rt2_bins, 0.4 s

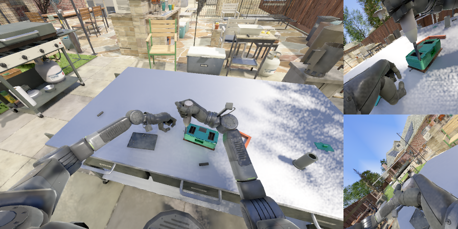R 473 105 239, -50 87 5, 86 48 17, 0, tips 37 64 103, 20 35 72, 5 33 72, -9 28 69, -21 27 68. L 537 137 33, 7 -41 -91, -72 61 -33, 1, tips 18 -35 106, 19 -59 108, 6 -43 74, -10 -40 66, -22 -39 59. Base. Head 14 42. Camera 104 21 598, 68 17 -71, 23 -97 -1

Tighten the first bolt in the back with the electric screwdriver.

0 118 142 123 107 113 129 255 128 128 128 128 128 128 128 128 128 128 128 128 128 128 128 128 128 128 128 128 128 253 128 128 128 128 128 128 128 128 128 128 128 128 128 128 128 128 128 128 128 128
